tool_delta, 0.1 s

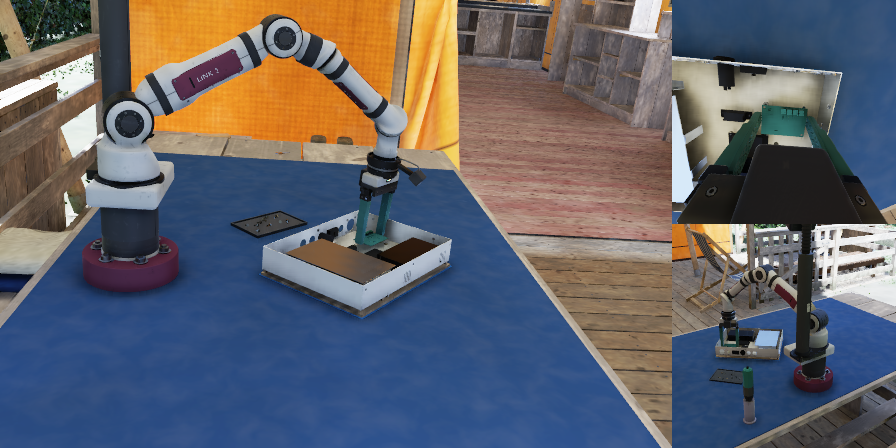R 112 518 1336, -7 100 4, 61 1 79, 66. Camera 557, 3 35 94, 100 -8 0

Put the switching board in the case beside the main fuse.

R500501506500499500498
